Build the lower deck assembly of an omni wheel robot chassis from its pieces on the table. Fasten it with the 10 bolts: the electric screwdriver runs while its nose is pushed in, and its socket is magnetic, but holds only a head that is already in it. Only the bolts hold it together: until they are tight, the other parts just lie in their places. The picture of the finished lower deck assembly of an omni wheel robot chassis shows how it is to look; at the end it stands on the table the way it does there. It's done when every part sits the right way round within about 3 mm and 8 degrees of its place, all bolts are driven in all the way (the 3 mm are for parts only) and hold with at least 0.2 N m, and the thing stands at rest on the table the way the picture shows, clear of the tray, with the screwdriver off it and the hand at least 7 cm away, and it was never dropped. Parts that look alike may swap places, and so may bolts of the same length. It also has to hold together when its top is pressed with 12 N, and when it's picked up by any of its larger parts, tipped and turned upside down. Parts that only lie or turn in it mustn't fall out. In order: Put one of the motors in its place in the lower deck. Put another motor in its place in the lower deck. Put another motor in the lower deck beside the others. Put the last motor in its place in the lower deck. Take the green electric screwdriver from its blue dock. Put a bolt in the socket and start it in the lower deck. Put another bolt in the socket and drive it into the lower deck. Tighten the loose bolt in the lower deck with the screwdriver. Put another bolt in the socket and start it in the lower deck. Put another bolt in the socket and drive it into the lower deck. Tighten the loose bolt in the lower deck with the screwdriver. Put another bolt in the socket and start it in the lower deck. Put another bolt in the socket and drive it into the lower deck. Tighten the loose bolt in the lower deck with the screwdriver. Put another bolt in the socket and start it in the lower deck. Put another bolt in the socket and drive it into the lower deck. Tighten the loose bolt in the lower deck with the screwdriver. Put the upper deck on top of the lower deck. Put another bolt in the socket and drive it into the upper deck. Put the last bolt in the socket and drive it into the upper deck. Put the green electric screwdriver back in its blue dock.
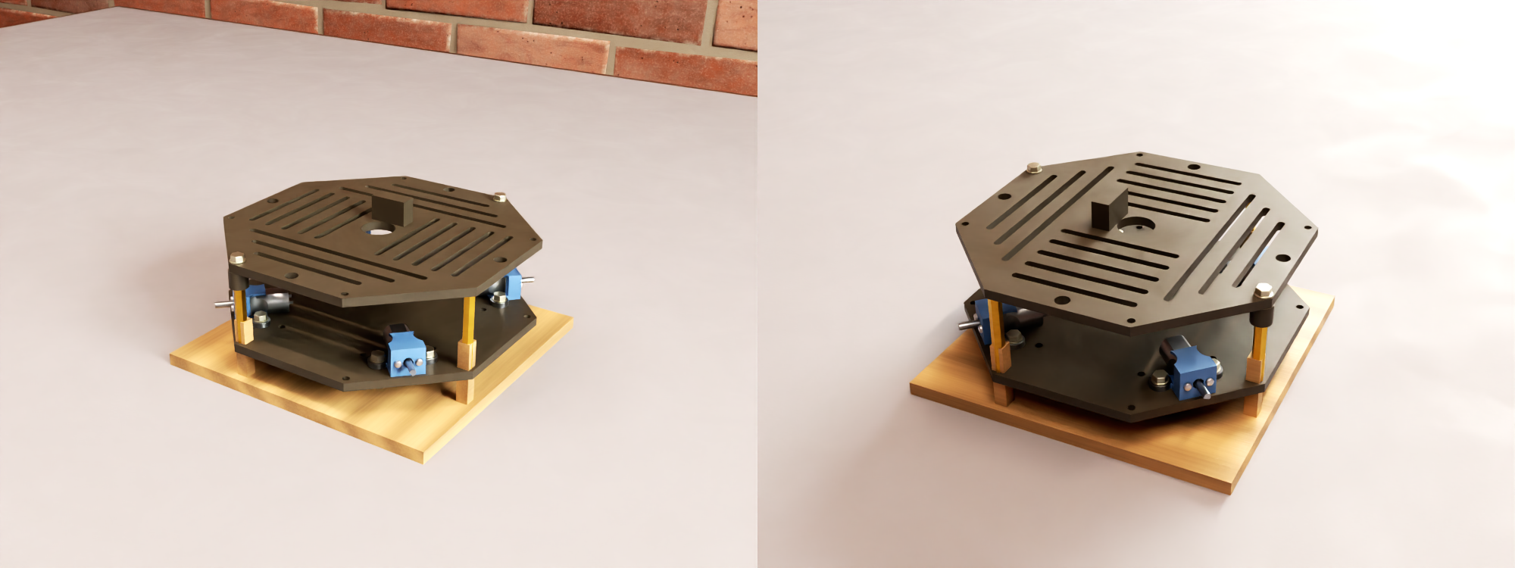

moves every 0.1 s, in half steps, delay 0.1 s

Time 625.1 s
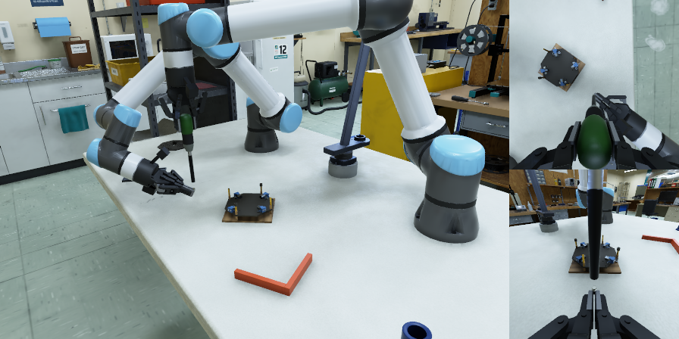C522 R446617502589544490489500401002 L449567502500600500412500452036

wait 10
L500502500
L500508500
L500512500
L500514500
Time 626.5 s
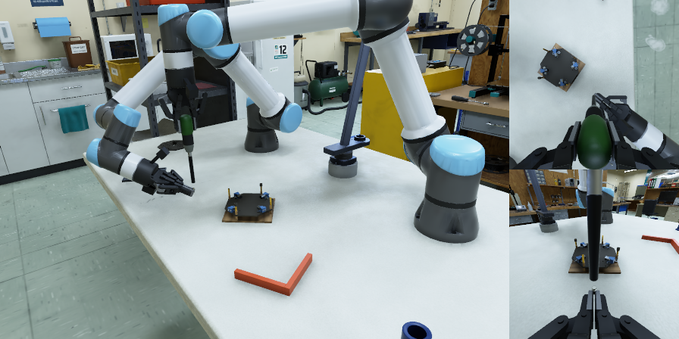C522 R446617503589544490489500401002 L449569502500600500412500452036

L500512500
L500510500
L500506500
L500504500
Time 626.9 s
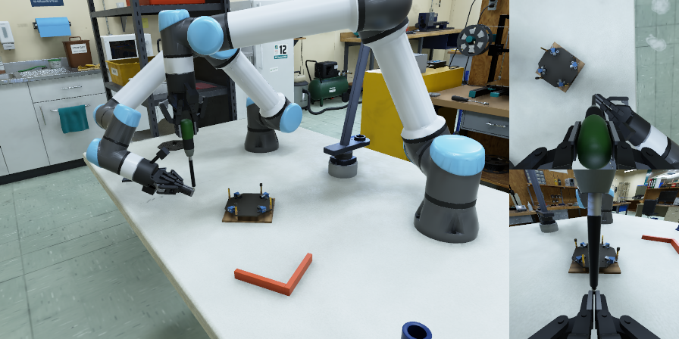C522 R446617502589544490489500401002 L449571502500600500412500452036

L499502502
hold
L500500500500508500500
L501500498500528500500
